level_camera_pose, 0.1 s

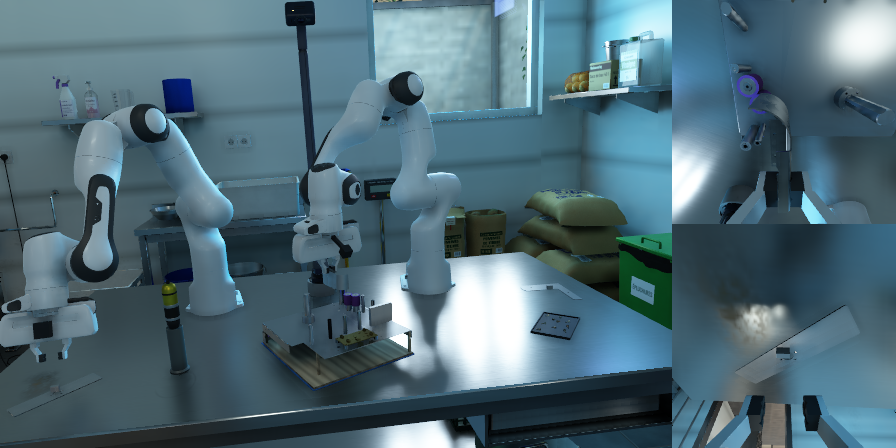R -693 488 1063, 6 96 -28, 98 0 21, 32. L -43 392 1309, -1 100 0, -85 -1 -52, 9. Camera 572, -1 20 98, 100 6 0
R327622516506596472598500521032 L489598577499600500415499448009

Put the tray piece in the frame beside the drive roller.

R326624515504596472598501519032 L489598577499600500415499448000
